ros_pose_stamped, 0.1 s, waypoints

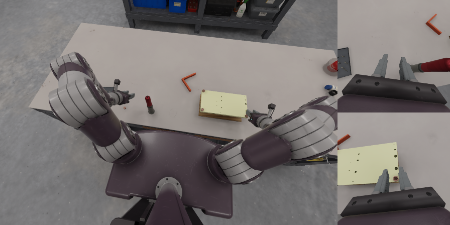R 418 -439 153, 71 7 -70, 9 -100 0, 28. L 413 327 173, 65 -19 -73, -27 -96 0, 35. Base. Camera 0 8 937, 39 6 -92, 16 -99 0
right_pose: {position: {x: 0.4177, y: -0.4393, z: 0.1527}, orientation: {x: -0.921, y: -0.043, z: -0.387, w: 0.017}}
right_gripper: {position: 0.0284}
left_pose: {position: {x: 0.4131, y: 0.3270, z: 0.1729}, orientation: {x: 0.922, y: -0.127, z: 0.362, w: 0.052}}
left_gripper: {position: 0.0347}
base: {forward: 0.0000, left: 0.0000, turn_left: 0.000}

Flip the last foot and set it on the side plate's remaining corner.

right_pose: {position: {x: 0.4184, y: -0.4398, z: 0.1526}, orientation: {x: -0.921, y: -0.042, z: -0.388, w: 0.020}}
left_pose: {position: {x: 0.3989, y: 0.3674, z: 0.1189}, orientation: {x: 0.924, y: -0.083, z: 0.371, w: 0.032}}
left_gripper: {position: 0.0387}
base: {forward: -0.0002, left: 0.0003, turn_left: 0.000}
